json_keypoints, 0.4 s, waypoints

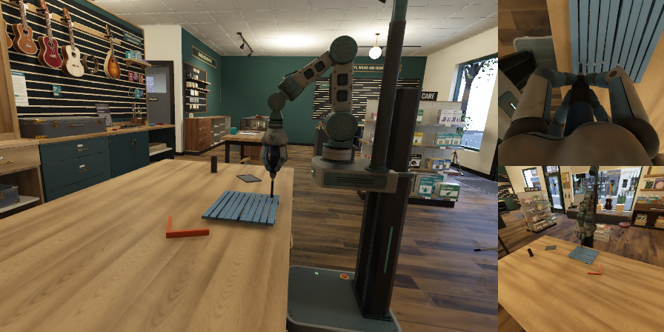R 343 163 169, 0 0 -100, 69 -73 1, 25, tips 0 -23 155, 22 0 156, 0 21 156, -22 0 156. Base. Camera 289 1224 398, 14 -97 -21, -99 -15 4
{"arm": {"points": [342.2, 163.3, 288.9, 327.0, 179.1, 168.8, 358.1, 146.2, 169.0], "thumb": [0.0, -23.2, 155.4], "index": [21.6, 0.0, 155.8], "middle": [0.0, 21.1, 155.6], "ring": [-22.4, 0.0, 156.0]}, "base": [0.0, 0.0, 0.000]}

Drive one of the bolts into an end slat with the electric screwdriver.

{"arm": {"points": [338.1, 164.6, 284.3, 328.0, 175.0, 164.2, 349.0, 153.0, 164.4], "thumb": [0.0, -9.2, 148.4], "index": [-5.3, 1.0, 138.9], "middle": [0.0, -3.7, 141.5], "ring": [5.5, 1.0, 139.0]}}
